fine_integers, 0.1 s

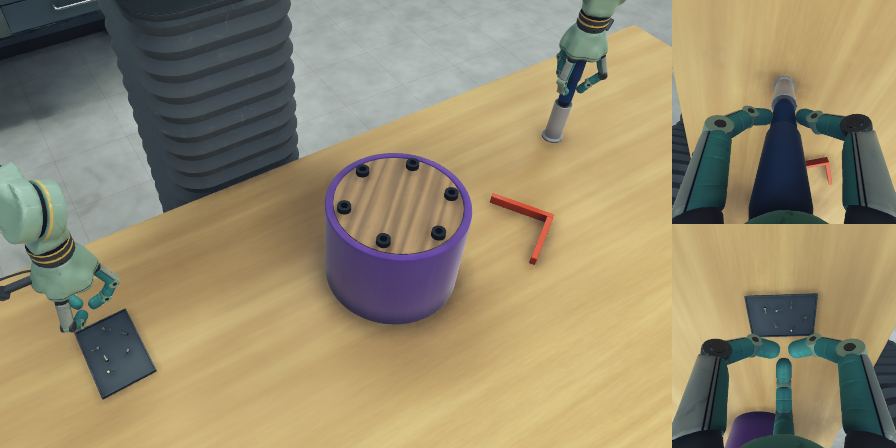R 469 -403 138, 0 0 -100, -87 50 0, 12, tips 0 -14 133, 13 7 133, -13 7 132. L 443 670 145, -1 0 -100, 70 71 -1, 27, tips 0 24 143, 20 -11 144, -16 -9 142. Base. Camera 1130 -341 973, -56 34 -76, 51 86 0
46925,-40336,13835,15712,-27146,-3,1243,0,-1392,13270,1250,690,13290,-1257,712,13240,44324,66988,14549,-11935,-28985,43,2737,0,2393,14283,1966,-1135,14380,-1634,-852,14214,0,0,0

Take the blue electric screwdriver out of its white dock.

46996,-40281,13828,15709,-27139,0,1233,0,-1407,13276,1271,713,13308,-1277,735,13258,44455,67012,14346,-11956,-29000,31,6038,0,3593,14783,3466,-2035,14780,-3533,-2052,14814,4,-1,-1
